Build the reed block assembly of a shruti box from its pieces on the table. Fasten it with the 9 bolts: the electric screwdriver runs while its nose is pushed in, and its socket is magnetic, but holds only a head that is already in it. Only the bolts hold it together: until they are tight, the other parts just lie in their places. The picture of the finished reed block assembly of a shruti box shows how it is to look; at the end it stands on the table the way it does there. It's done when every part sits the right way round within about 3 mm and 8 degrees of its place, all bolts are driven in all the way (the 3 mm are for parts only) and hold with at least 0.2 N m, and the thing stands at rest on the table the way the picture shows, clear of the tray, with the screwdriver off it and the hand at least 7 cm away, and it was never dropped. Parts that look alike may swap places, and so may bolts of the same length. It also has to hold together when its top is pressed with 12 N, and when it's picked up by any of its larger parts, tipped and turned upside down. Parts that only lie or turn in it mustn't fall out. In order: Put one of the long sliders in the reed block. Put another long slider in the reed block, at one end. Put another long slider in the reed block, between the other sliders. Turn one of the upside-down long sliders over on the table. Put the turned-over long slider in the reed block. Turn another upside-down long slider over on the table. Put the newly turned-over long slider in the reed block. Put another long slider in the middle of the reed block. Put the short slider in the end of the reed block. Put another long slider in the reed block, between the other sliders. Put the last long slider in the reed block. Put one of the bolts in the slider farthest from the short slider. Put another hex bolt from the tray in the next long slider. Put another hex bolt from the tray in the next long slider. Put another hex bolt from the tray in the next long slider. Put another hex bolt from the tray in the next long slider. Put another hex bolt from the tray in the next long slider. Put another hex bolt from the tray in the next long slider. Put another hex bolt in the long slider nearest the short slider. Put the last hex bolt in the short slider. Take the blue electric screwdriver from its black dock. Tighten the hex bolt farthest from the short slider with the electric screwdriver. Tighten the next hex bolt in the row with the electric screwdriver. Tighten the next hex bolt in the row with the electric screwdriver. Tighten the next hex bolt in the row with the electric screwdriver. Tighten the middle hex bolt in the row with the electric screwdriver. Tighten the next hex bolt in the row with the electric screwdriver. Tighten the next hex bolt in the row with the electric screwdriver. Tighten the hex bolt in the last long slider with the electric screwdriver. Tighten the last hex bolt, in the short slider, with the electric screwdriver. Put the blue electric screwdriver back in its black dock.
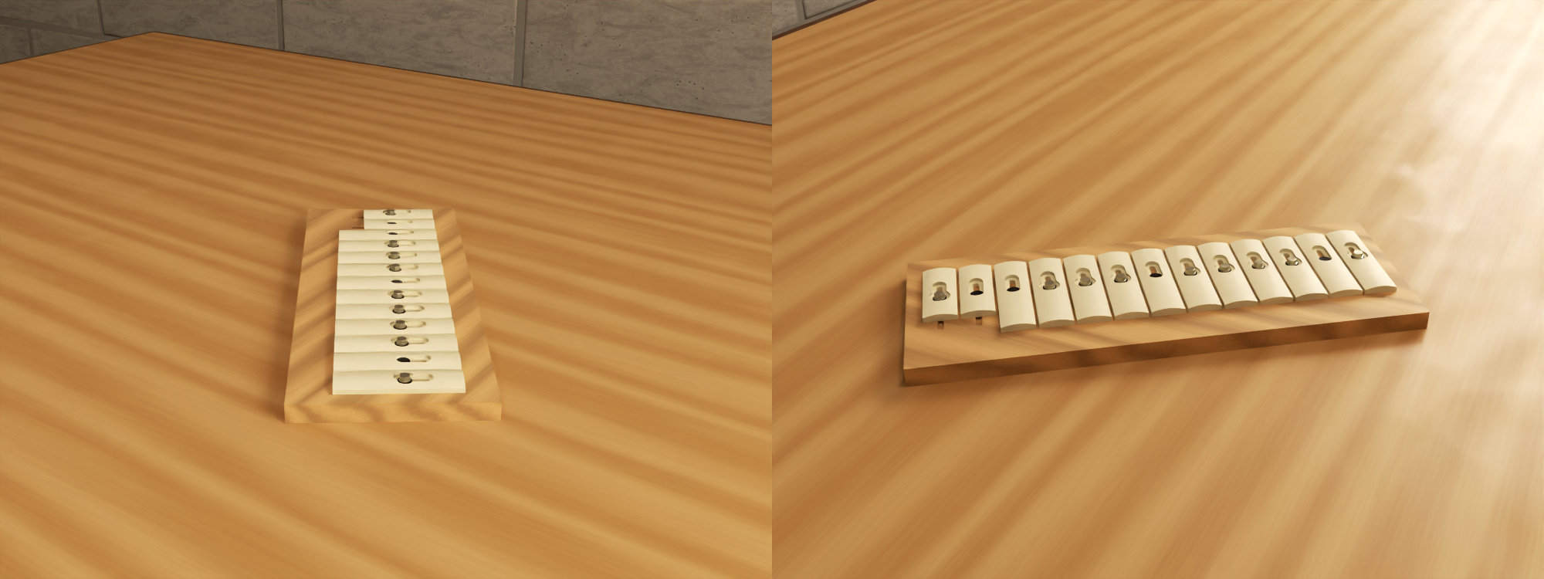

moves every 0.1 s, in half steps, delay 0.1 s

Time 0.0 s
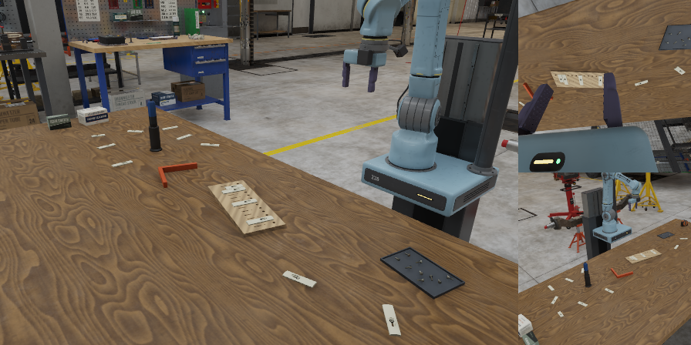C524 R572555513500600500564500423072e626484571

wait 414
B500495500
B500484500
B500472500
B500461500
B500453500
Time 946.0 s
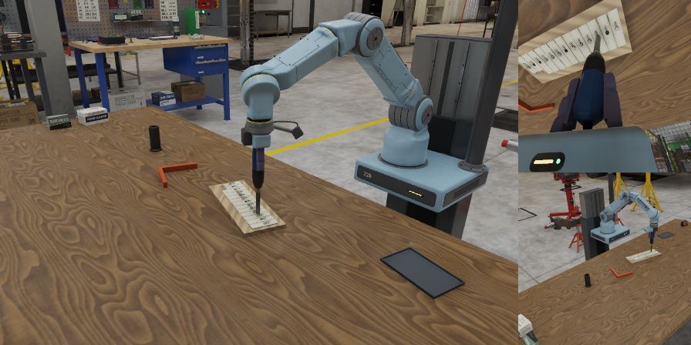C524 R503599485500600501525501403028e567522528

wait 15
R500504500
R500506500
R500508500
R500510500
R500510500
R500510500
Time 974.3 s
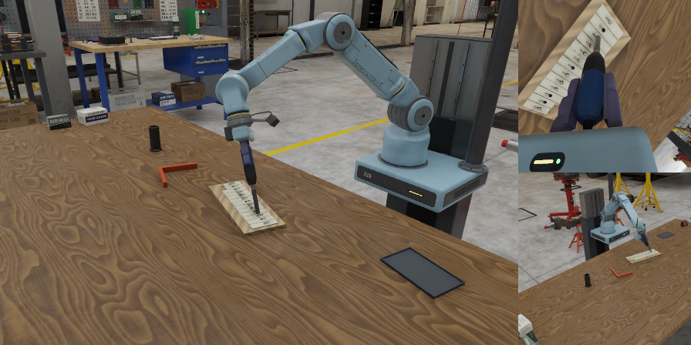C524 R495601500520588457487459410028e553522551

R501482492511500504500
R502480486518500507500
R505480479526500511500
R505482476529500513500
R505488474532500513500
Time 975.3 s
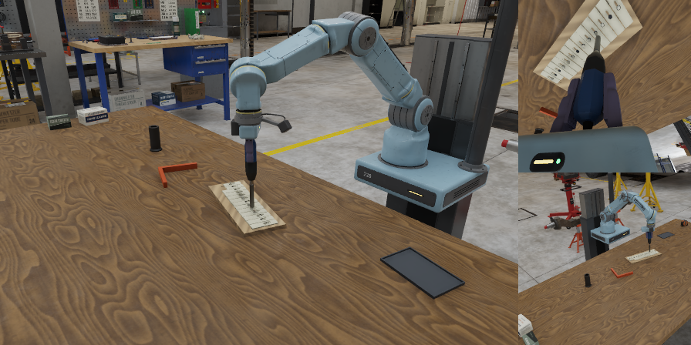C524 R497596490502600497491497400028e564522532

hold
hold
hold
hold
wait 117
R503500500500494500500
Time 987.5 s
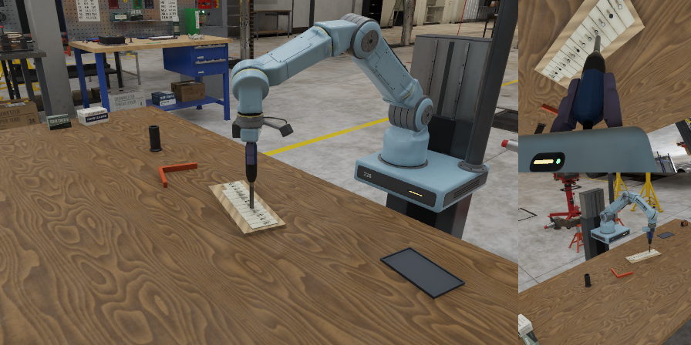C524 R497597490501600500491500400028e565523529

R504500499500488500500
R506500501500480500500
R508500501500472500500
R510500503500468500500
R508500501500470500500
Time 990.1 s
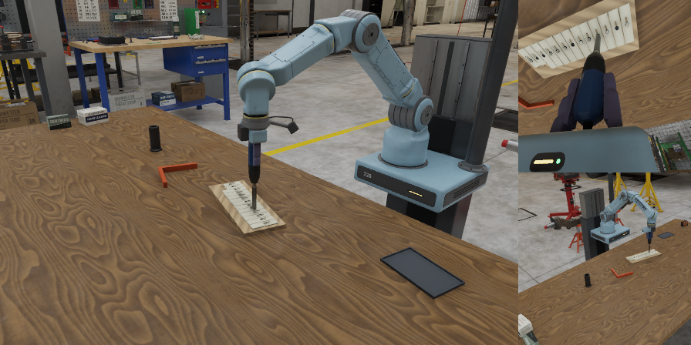C524 R500598490500600500531500405028e565520532

R506502501501500502500
hold
hold
hold
hold
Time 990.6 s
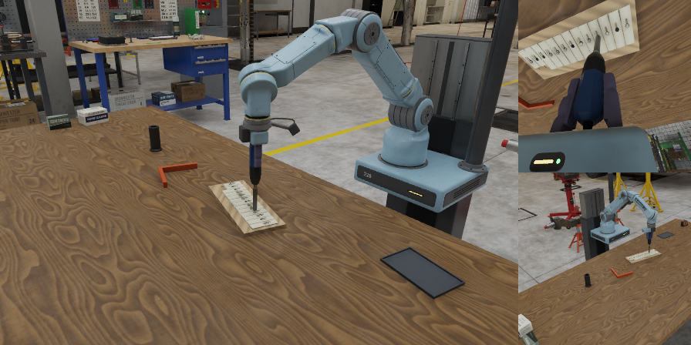C524 R501598490499600500531500405028e566520532

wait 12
R500500500
R500504500
R500506500
R501508502
R501512502
hold
R500512500
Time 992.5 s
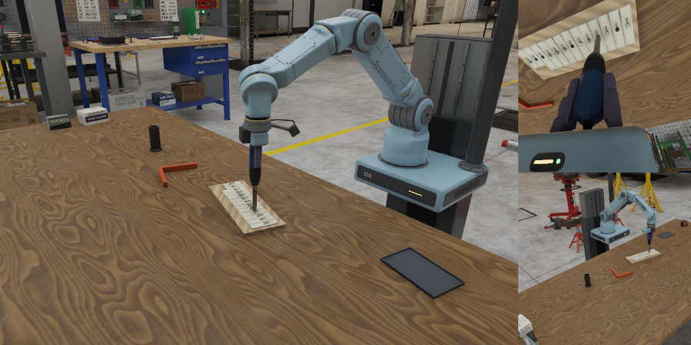C524 R501599490499600500531500405028e566520532

R500510500
hold
R500508500
hold
hold
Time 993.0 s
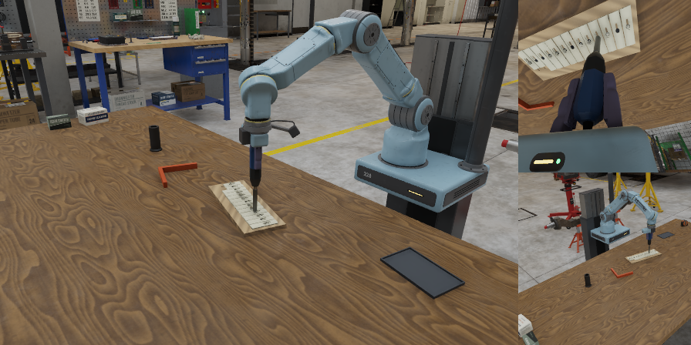C524 R501600490499600500531500405028e565520531

hold
hold
R500510500
hold
hold
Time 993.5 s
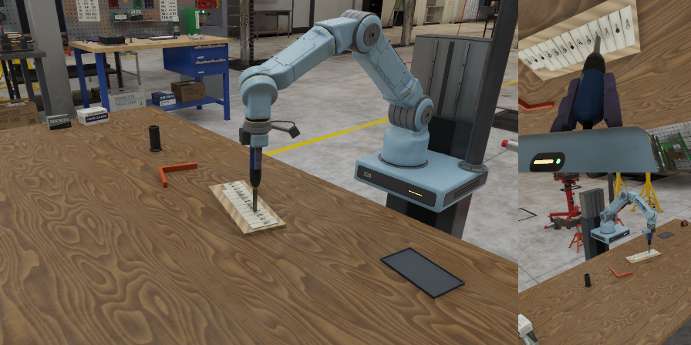C524 R501600490499600500531501405028e565520531

hold
hold
hold
hold
R500510500
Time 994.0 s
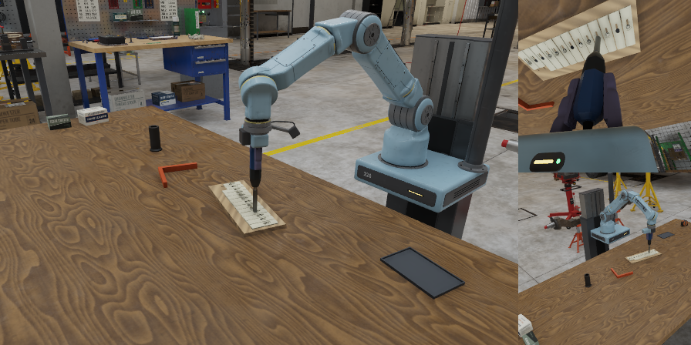C524 R501600490499600500531501405028e565520531

hold
hold
hold
hold
R498510501
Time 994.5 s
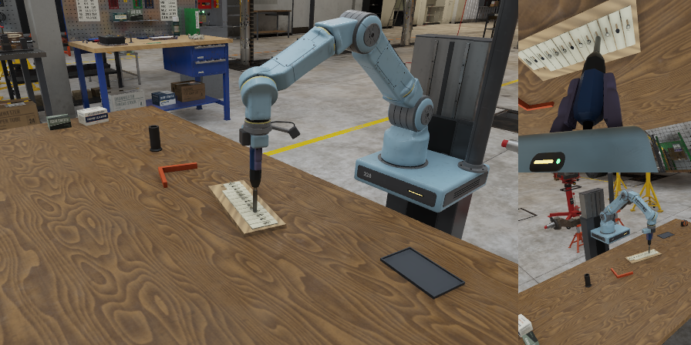C524 R501601490499600500531501405028e565520531

hold
hold
hold
R500510500
hold
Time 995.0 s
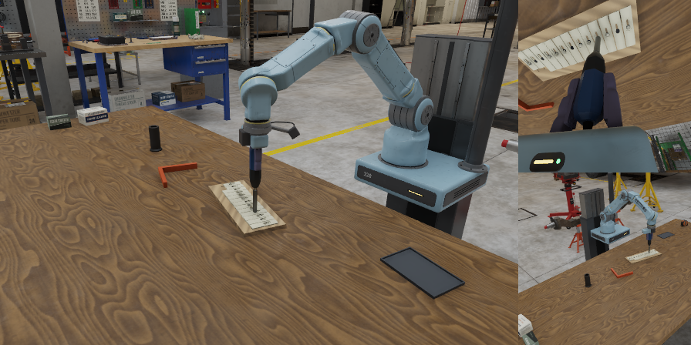C524 R501601490499600500531500405028e565521531

hold
hold
hold
R500510500
hold
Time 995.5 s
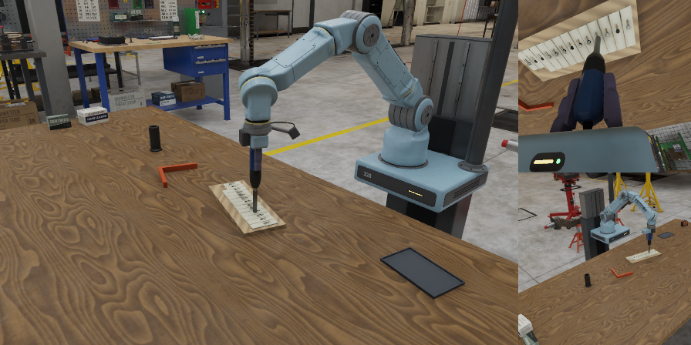C524 R501601490499600500531501405028e565521531

hold
hold
hold
hold
hold
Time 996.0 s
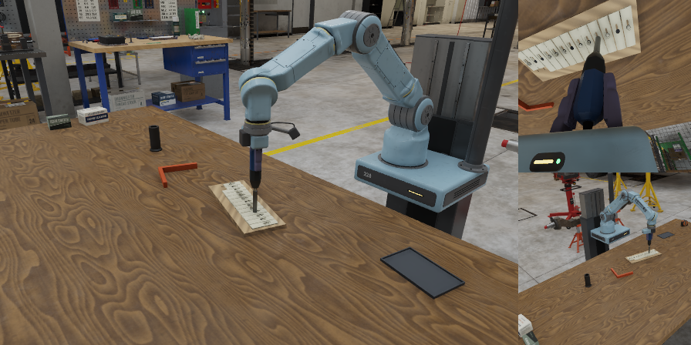C524 R501601490499600500531501405028e565521531

hold
hold
hold
hold
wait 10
R498504501
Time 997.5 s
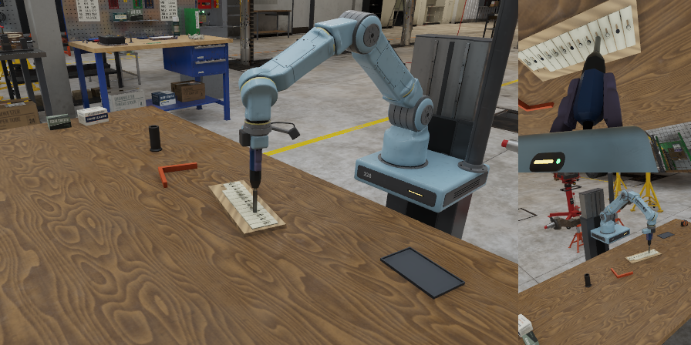C524 R501601490499600500531501405028e565521531

R498500501
R498498501499500498500
R498498501
R496500505496500498500
R494500509492500496500
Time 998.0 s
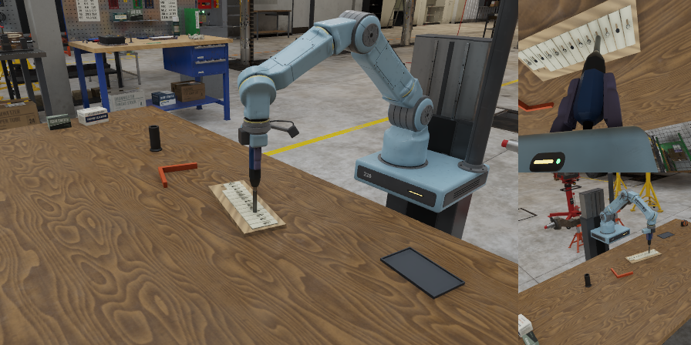C524 R501600490500600500531499405028e565521532

R494500512489500496500
R494500512489500496500
R494500512489500496500
R494500512489500496500
R495500514489500496500
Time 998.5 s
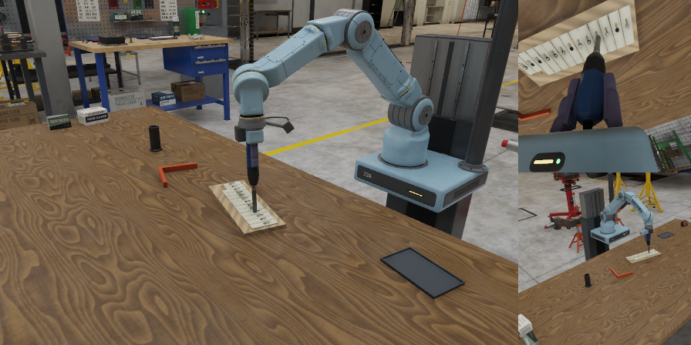C524 R499600494505599489530488405028e562519537

R494500512489500496500
R494500512489500496500
R494502512489500496500
R495502514489502496500
R495502514489502496500
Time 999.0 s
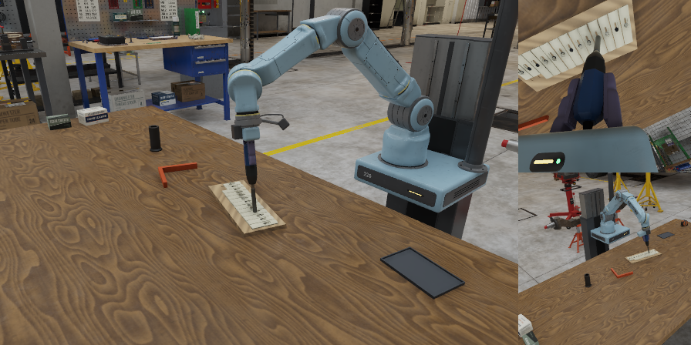C524 R497600497510597480530478407028e559519543

R494502512489500496500
R494502512489500496500
R492502513489500496500
R492502513489500496500
R492504513489500496500
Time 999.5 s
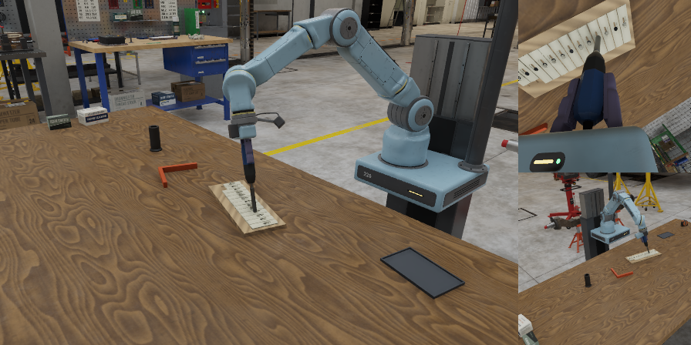C524 R496601501514594469528467410028e555519549

R494504512489500496500
R496504511489500496500
R496504511489500496500
R496504511490500497500
R496502508493500498500
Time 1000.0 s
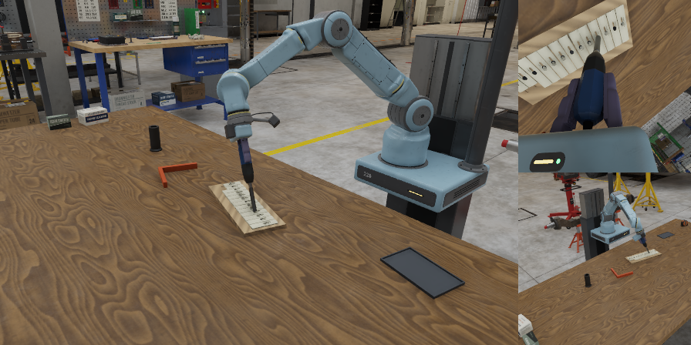C524 R494602504519590460526456414028e552521555

R498496504
R498490501
R500484500500502500500
R502484499503504500500
R504482495510508503500
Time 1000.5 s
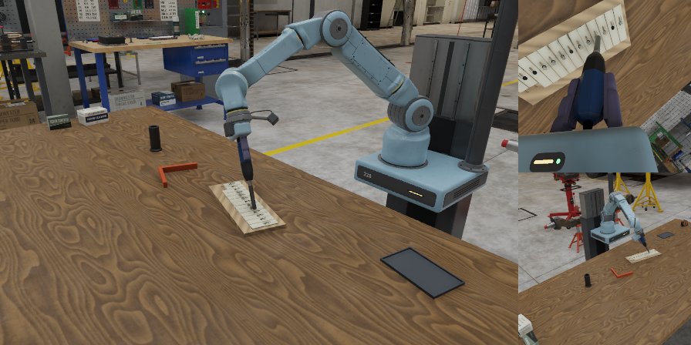C524 R494600505519589458525454415028e551521557

R507482490515512507500
R508484487522518509500
R507486482526522508500
R505488479528522507500
R502490479526522505500
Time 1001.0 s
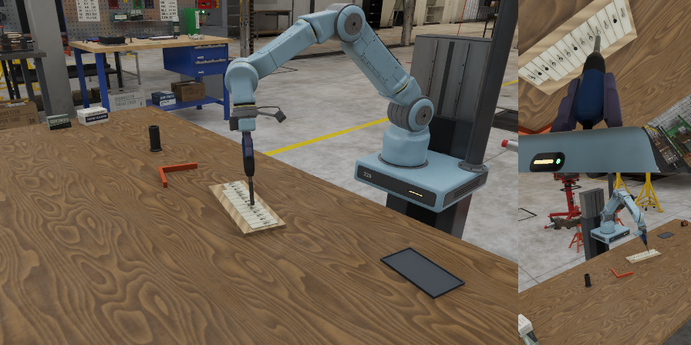C524 R495596501508596473514472405028e558516549

R501494477526522505500
R498498477526522505500
R496502481522520503500
R497504485518514501500
R497506490513510501500
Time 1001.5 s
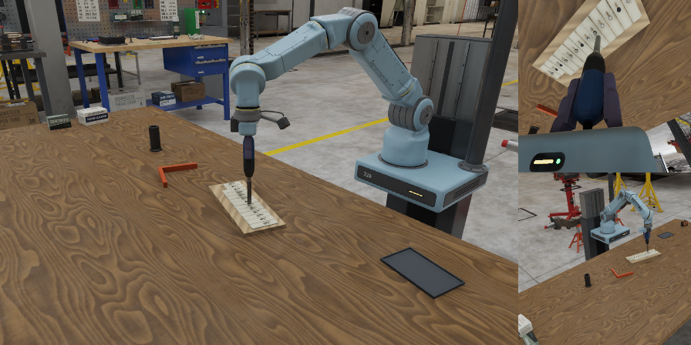C524 R495595496501600495495495400028e564519536

R498506491508506501500
R496502498
hold
hold
hold
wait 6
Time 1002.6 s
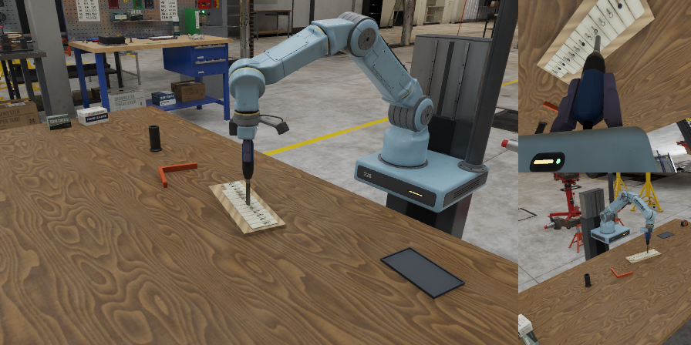C524 R495597494500600500491500400028e563522532

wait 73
R503500500500496500500
R506500501500488500500
R507500502500482500500
R507502502500478500500
R507502502500476500500
R507502502502476499500
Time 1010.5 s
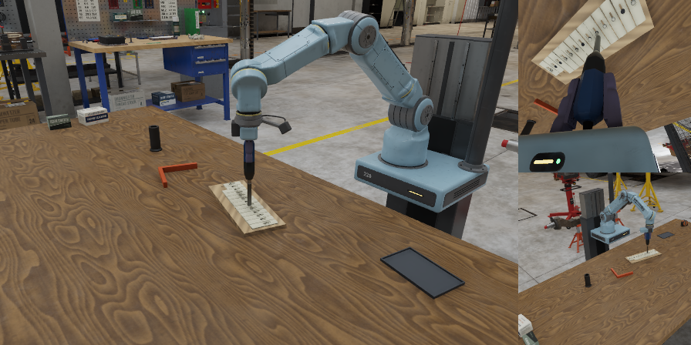C524 R496597495500600500504500400028e564521533

R507502502500480500500
R504502502500484500500
R504498502500488500500
hold
R503498500500498500500
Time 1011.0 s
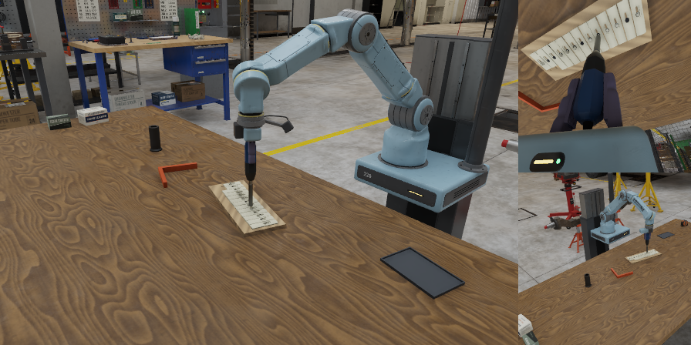C524 R497598495500600500521500402028e564520534

hold
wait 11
R500500500
R500504500
R500506500
R501502502
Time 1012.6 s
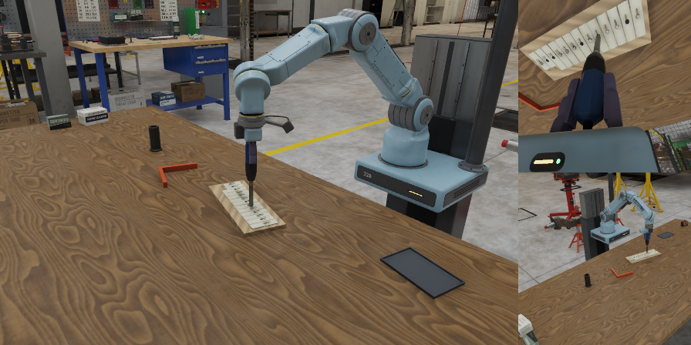C524 R498599495500600500522500403028e564520534

R502500503497500500500
hold
hold
hold
hold
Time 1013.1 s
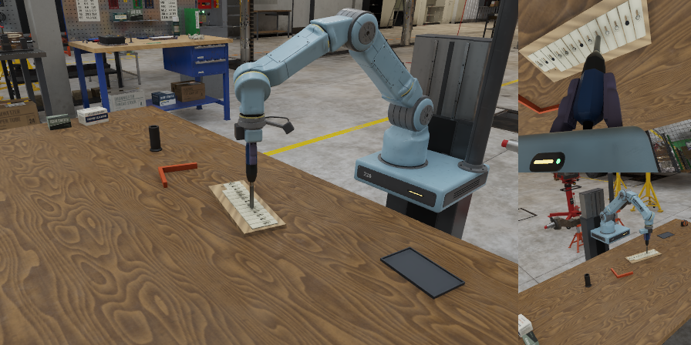C524 R498599496501600499522498403028e564519535

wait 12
R500500500
R500502500
R500504500
R500506500
R500508500
R500510500
hold
R500508500
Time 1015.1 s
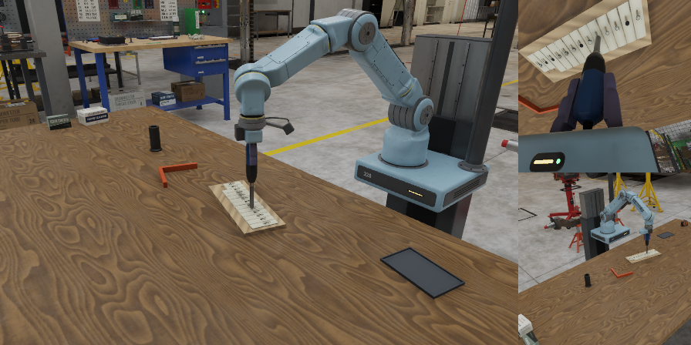C524 R498600496501600499522498403028e564520535

R500508500
hold
R500510500
hold
hold
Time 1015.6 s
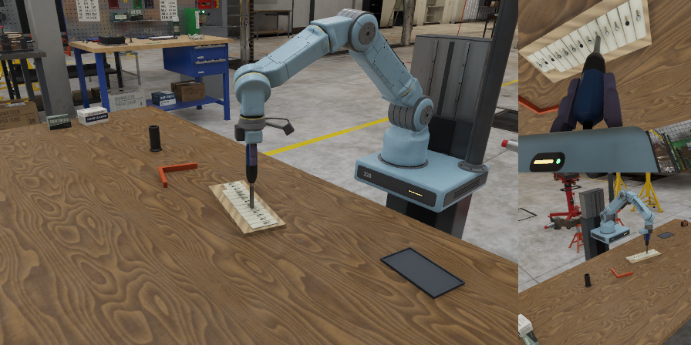C524 R498600496501600499522498403028e563520534

hold
hold
hold
R500510500
hold
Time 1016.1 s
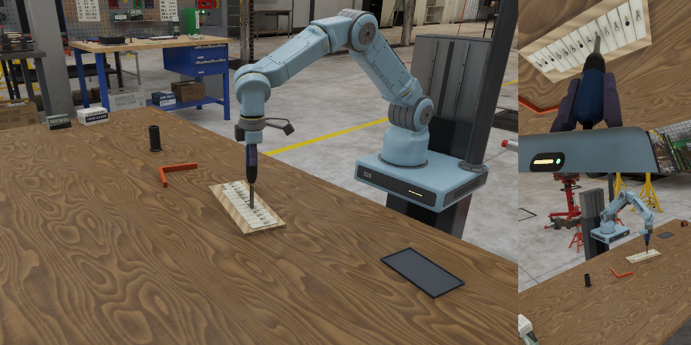C524 R498600496501600499522499403028e563520534

hold
hold
hold
hold
R500510500
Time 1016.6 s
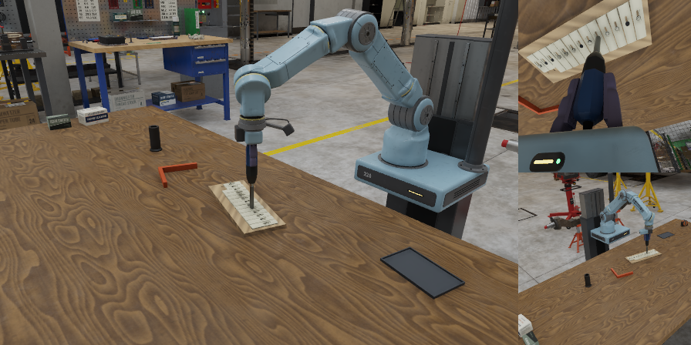C524 R498600496501600499522499403028e563520534

hold
hold
hold
hold
R500510500
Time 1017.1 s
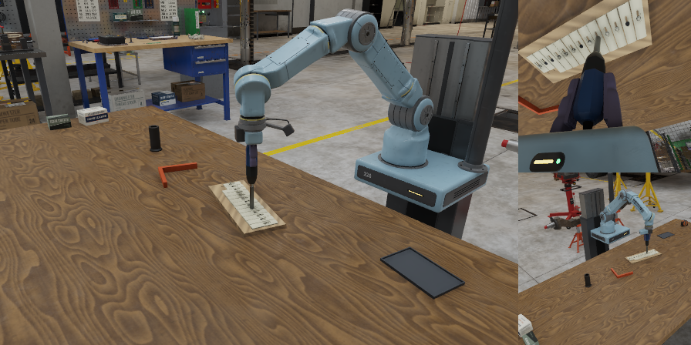C524 R498600496500600499522499403028e563520534

hold
hold
hold
R498510501
hold
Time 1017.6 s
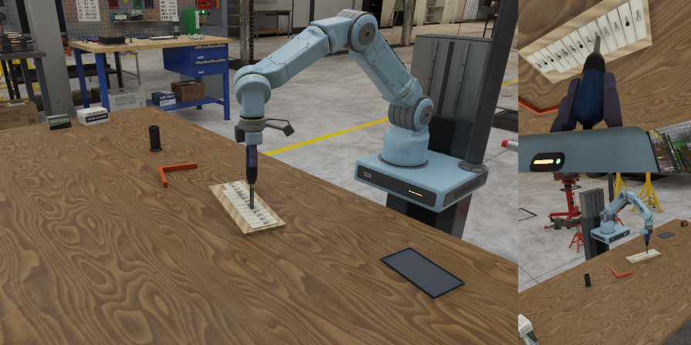C524 R498601496500600499522499403028e563520534

hold
R500510500
hold
hold
hold
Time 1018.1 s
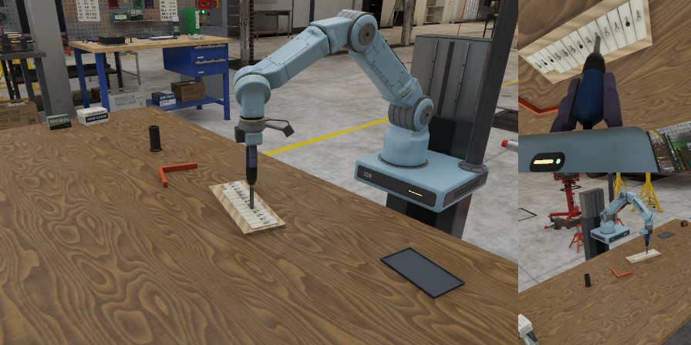C524 R498601496501600499522499403028e563520534

hold
hold
hold
hold
hold
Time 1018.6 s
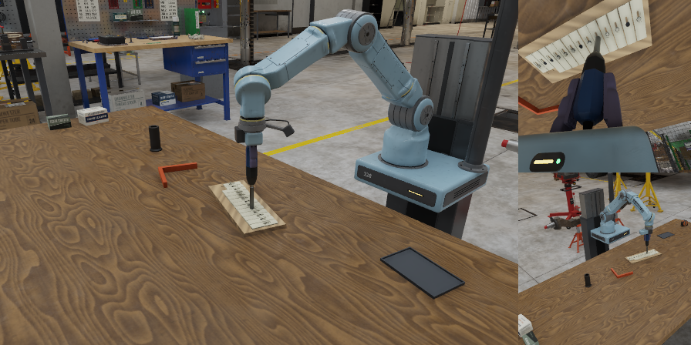C524 R498601496501600499523499403028e563520534

hold
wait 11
R500506500
R500502500501500502500
R500498497503500500500
R499498498
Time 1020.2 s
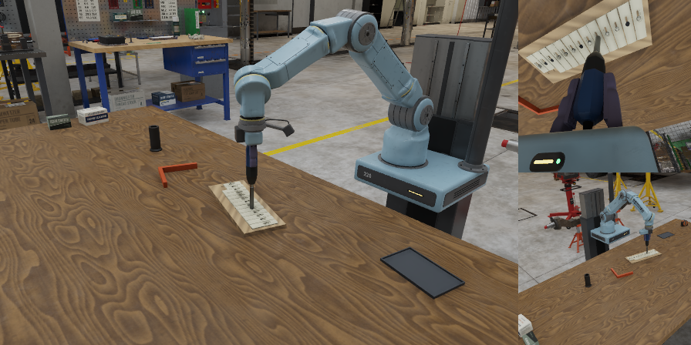C524 R498601495500600499522499403028e564520534

R498500504497500500500
R497500510493500498500
R494500512489500496500
R492500513489500496500
R495500514489500496500
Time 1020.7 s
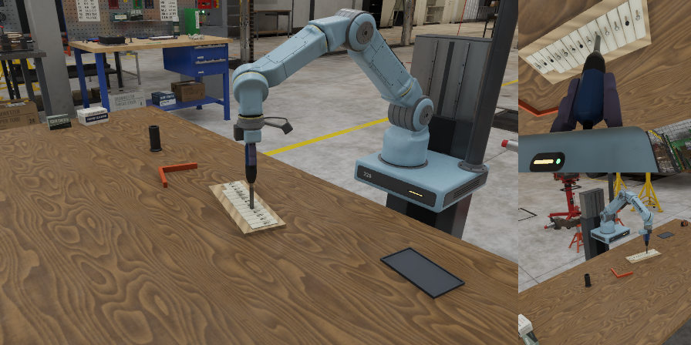C524 R497600497503600495522494403028e562519537

R495500514489500496500
R495500514489500496500
R492500513489500496500
R494500512489500496500
R492502513489502496500
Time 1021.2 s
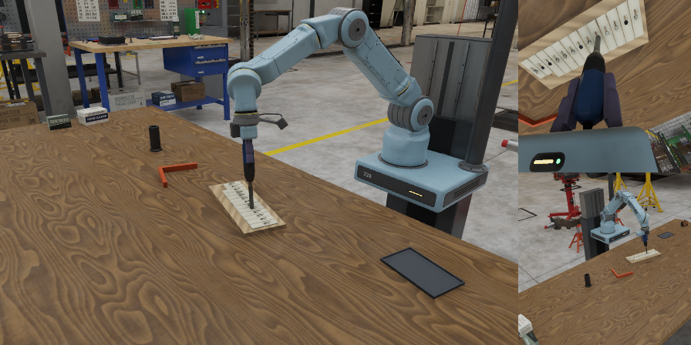C524 R496600501507598484522483404028e559519543

R492502513489500496500
R492502513489500496500
R495502514489500496500
R495502514489500496500
R493502515489500496500
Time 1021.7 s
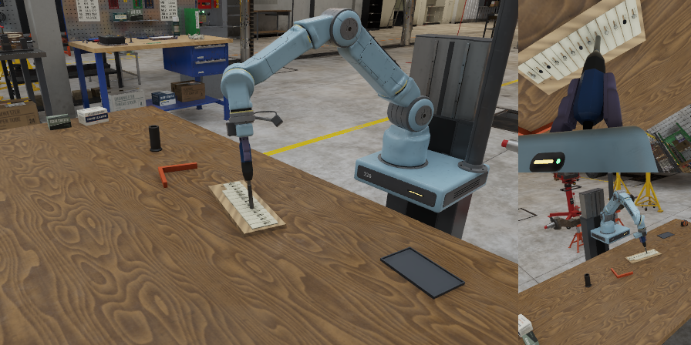C524 R494600504512596474521472406028e555519549

R492502513488500494500
R494504512489500496500
R494502512489500496500
R495504514489500496500
R494504512489500496500
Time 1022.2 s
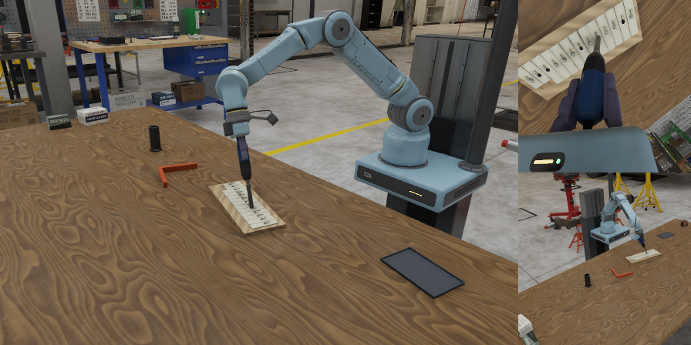C524 R492601508517592464519461410028e552521555

R497500510492502496500
R498498507496500498500
R498492504497500500500
R498488501
R502484499504504502500
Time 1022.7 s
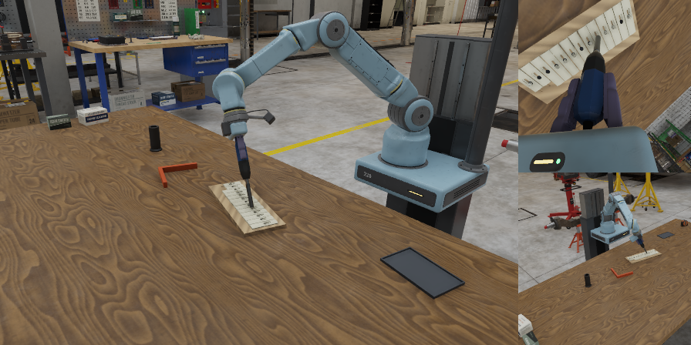C524 R491601510520588457518454413028e550521559

R504482495510506503500
R506480488516510505500
R505482484522514509500
R507484480527518510500
R505486476529520509500
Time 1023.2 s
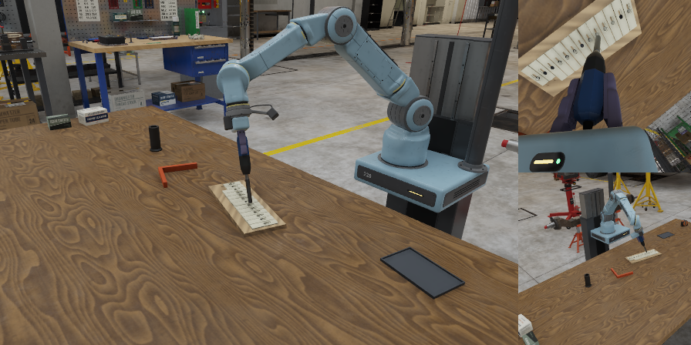C524 R492597508513593466512465407028e555517554

R502492476530520507500
R499496476530520507500
R498500477526518505500
R499504481522514503500
R498506487515510504500
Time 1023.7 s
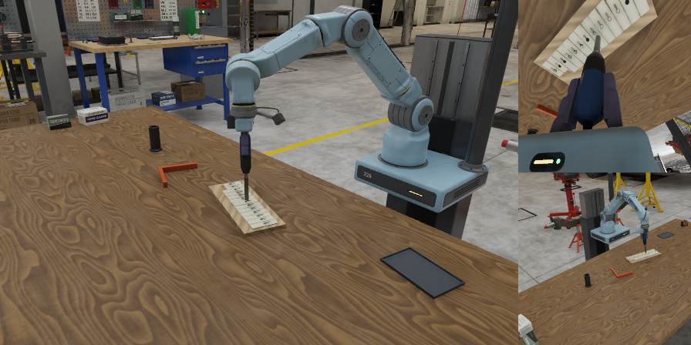C524 R493595501502600492496492400028e562518539

R498506491510506503500
hold
hold
hold
hold
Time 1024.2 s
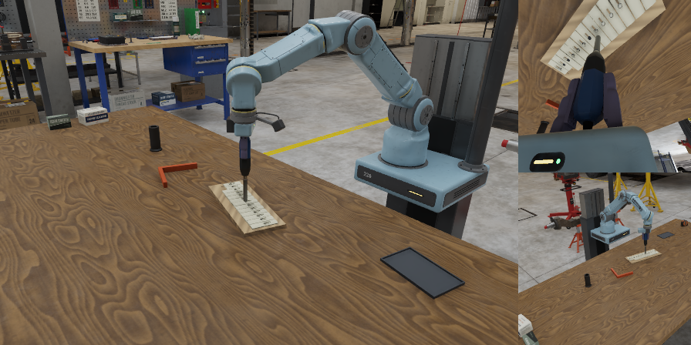C524 R492597499500600500491500400028e562521534

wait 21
R500500500502500499500
hold
hold
hold
R500498500
hold
hold
hold
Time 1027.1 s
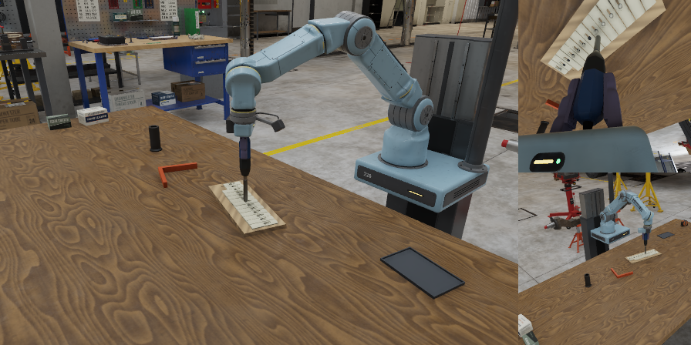C524 R492597499500600500491500400028e562521534

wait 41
R502498499500498500500
R503498500500494500500
R506500501500490500500
R507500502500484500500
R508500501500478500500
R508500501500476500500
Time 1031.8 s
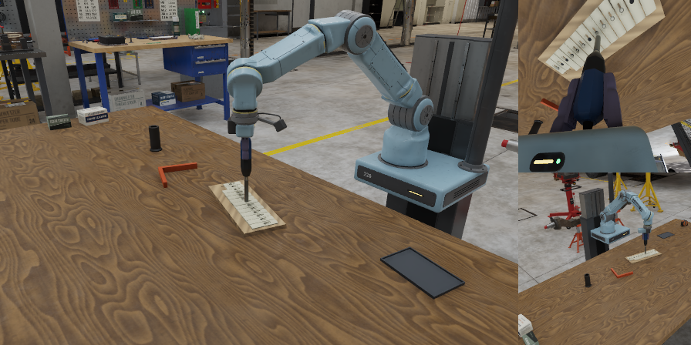C524 R493597499500600500499500400028e562521535

R510500500500478500500
R508500501500480500500
R506500501500484500500
R504500499500490500500
R503500500500494500500
